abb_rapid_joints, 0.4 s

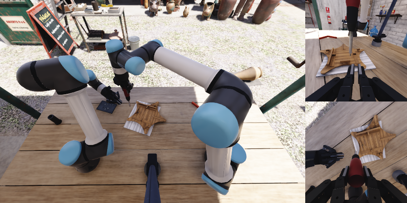R joints 47 25 67 92 90 82, 414 165 297, 0 0 -100, -57 -82 0, 35. L joints -18 28 107 62 54 16, 450 256 112, -56 -80 -24, -83 55 10, 8. Camera -87 -1 855, 59 0 -81, -1 -100 0
T_ROB_R: MoveAbsJ [47.4,25.0,66.6,91.6,89.9,82.5], vmax, fine, tool0;
T_ROB_R: g_MoveTo 34.6;
T_ROB_L: MoveAbsJ [-18.0,27.8,106.9,61.9,54.0,16.0], vmax, fine, tool0;
T_ROB_L: g_MoveTo 8.0;

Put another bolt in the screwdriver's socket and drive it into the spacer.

T_ROB_R: MoveAbsJ [44.3,20.0,78.1,98.1,89.9,79.3], vmax, fine, tool0;
T_ROB_R: g_MoveTo 0.0;
T_ROB_L: MoveAbsJ [-20.3,21.2,110.1,73.2,59.5,33.8], vmax, fine, tool0;
T_ROB_L: g_MoveTo 9.0;
